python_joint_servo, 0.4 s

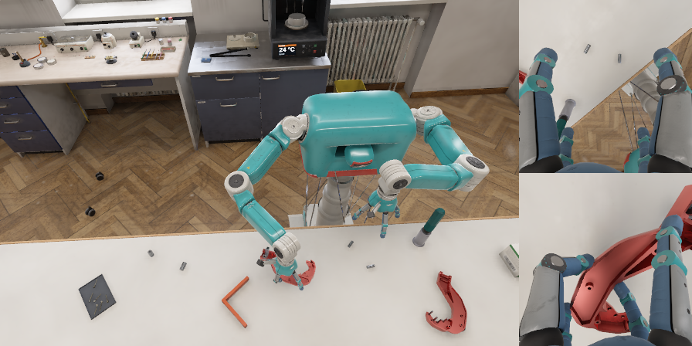R joints 59 56 -55 85 -103 89 82, 519 -333 842, 0 0 -100, -71 70 0, 35, tips 0 -26 122, 81 0 120, 0 23 123, -76 0 121. L joints 97 21 -58 84 -86 105 -6, 419 -16 1050, 0 0 -100, 0 -100 0, 126, tips 0 73 123, 73 0 123, 0 -73 123, -73 0 123. Torso joints 411. Base. Camera 982 -405 1930, -67 0 -74, 4 100 -4
right.servo_j([1.025, 0.981, -0.953, 1.483, -1.797, 1.552, 1.428])
right.gripper.move(0.035)
right.move_thumb(0.000, -0.026, 0.122)
right.move_index(0.081, 0.000, 0.120)
right.move_middle(0.000, 0.023, 0.123)
right.move_ring(-0.076, 0.000, 0.121)
left.servo_j([1.687, 0.368, -1.018, 1.469, -1.498, 1.836, -0.109])
left.gripper.move(0.126)
left.move_thumb(0.000, 0.073, 0.123)
left.move_index(0.073, 0.000, 0.123)
left.move_middle(0.000, -0.073, 0.123)
left.move_ring(-0.073, 0.000, 0.123)
torso.move(0.411)
base.move(0.000, 0.000, 0.000)

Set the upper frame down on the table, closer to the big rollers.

right.servo_j([0.882, 1.213, -0.915, 1.671, -1.734, 1.478, 1.099])
right.gripper.move(0.021)
right.move_thumb(0.000, -0.002, 0.110)
right.move_index(0.085, 0.000, 0.117)
right.move_middle(0.000, -0.012, 0.100)
right.move_ring(-0.075, 0.000, 0.121)
left.servo_j([1.686, 0.369, -1.018, 1.470, -1.498, 1.836, -0.110])
